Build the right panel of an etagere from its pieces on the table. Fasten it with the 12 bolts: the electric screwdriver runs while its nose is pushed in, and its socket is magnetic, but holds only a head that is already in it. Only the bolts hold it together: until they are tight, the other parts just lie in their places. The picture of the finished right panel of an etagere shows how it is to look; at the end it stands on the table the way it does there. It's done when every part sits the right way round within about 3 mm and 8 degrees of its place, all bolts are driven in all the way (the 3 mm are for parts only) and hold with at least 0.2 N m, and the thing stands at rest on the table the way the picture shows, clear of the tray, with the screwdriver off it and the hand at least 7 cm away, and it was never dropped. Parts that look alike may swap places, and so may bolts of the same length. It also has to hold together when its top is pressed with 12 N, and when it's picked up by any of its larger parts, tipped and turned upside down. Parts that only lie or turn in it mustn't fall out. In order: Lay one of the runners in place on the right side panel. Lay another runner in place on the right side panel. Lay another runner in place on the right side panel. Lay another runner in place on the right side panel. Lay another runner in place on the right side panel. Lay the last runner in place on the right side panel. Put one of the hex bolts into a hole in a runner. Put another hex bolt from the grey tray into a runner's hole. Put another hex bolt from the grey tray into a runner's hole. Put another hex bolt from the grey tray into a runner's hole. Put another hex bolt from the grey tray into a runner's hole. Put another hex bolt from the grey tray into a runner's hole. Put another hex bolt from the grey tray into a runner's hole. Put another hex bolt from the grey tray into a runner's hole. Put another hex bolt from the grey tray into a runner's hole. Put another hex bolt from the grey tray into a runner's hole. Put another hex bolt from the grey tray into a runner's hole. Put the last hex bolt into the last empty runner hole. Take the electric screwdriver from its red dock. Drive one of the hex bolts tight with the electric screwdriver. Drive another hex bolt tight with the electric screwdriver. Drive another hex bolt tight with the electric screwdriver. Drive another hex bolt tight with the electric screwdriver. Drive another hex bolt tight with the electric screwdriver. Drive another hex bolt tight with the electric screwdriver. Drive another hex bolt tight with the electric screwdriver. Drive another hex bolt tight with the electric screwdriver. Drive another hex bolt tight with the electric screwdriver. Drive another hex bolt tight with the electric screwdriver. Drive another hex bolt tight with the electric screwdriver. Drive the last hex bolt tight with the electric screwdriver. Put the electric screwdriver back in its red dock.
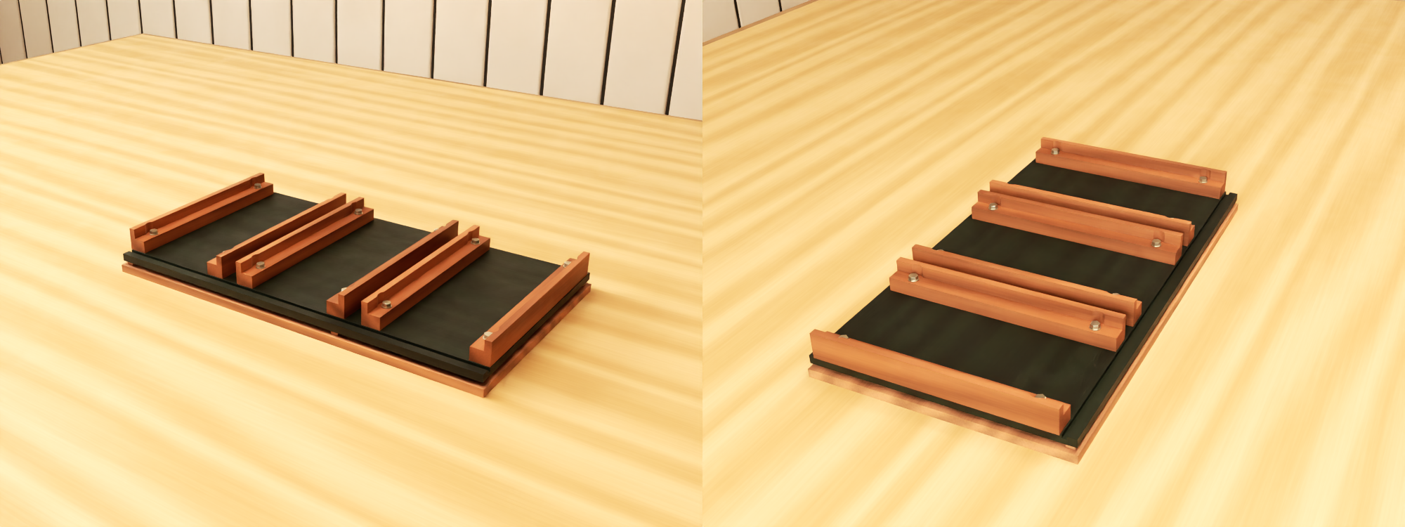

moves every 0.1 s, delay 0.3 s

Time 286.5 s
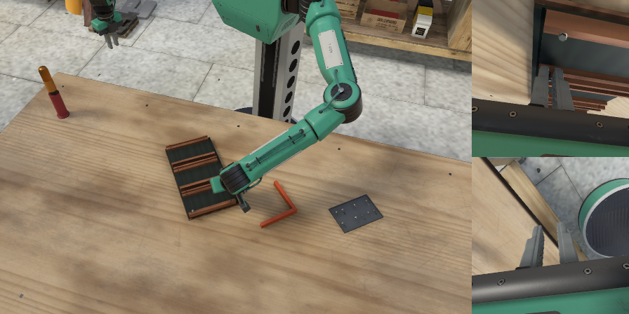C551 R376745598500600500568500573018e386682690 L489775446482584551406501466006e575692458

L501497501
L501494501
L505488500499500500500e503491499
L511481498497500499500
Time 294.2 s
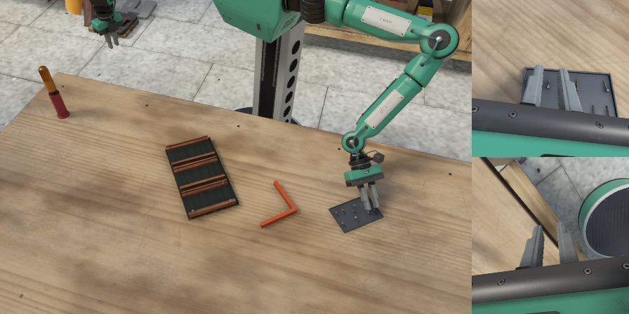C551 R376745598500600500568500573018e386681690 L608771419525558422405500470019e647672497

hold
hold
hold
hold
hold
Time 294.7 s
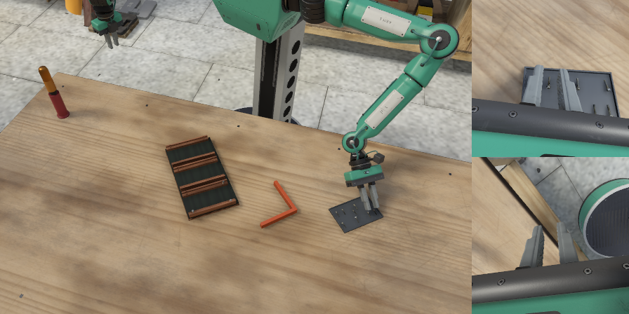C551 R376745598500600500568500573018e386681690 L608772419524558422404500471019e647672497

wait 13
L500501501500500500496
L499506500
L499510500
L499513501499501500500
L499513501
L500510501
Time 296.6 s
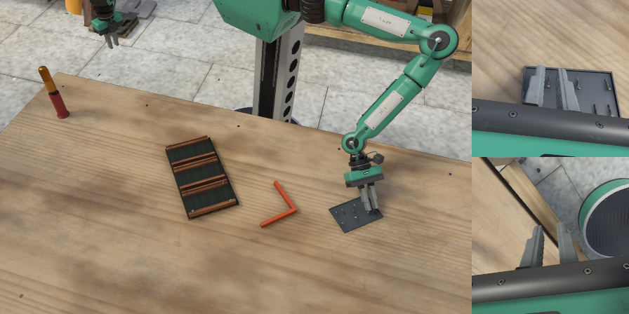C551 R376745598500600500568500573018e386681690 L608773419524558422404500471015e646672496

L500505501500500500503
L500502501
L500501501501500500496
hold
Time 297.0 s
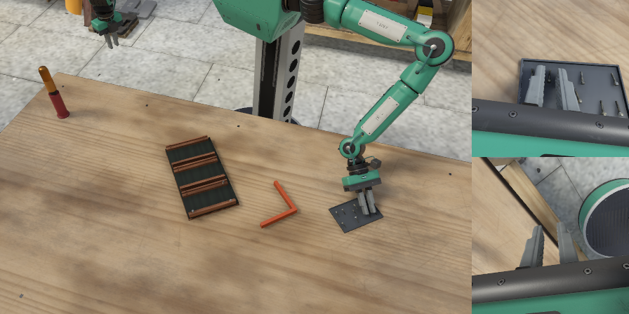C551 R376745598500600500568500573018e386681690 L607778419523557421404500472015e643674493

hold
L501501501500500500496
hold
L501501501500500500497
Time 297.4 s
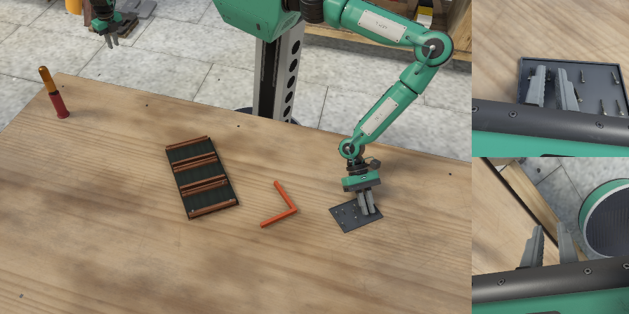C551 R376745598500600500568500573018e386681690 L607779419523557421404500472014e643674492

hold
L501501501501500500497
hold
hold
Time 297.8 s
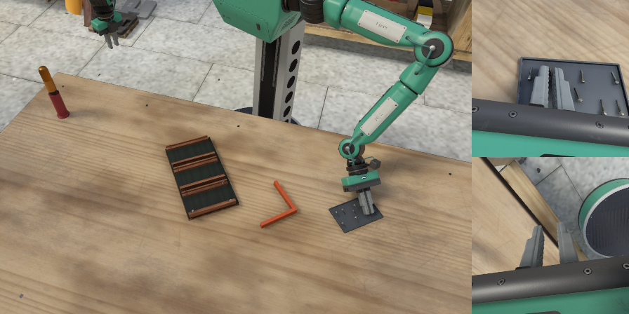C551 R376745598500600500568500573018e386681690 L607779419523557421404500472006e643674492

L501501501500500500506
hold
hold
hold
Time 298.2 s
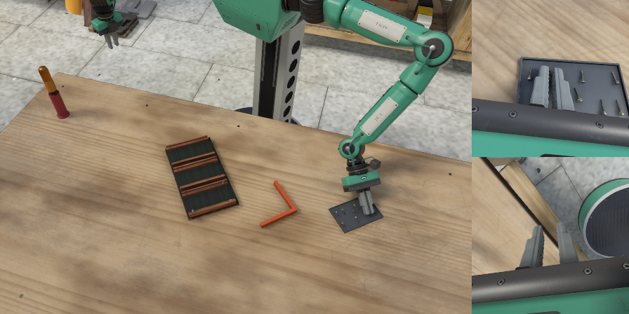C551 R376745598500600500568500573018e386681690 L607779419523557421404500472006e643674492

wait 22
L501497501
L501492500
L494485498499497504500
L485480495497495508500
L473481489495491513500
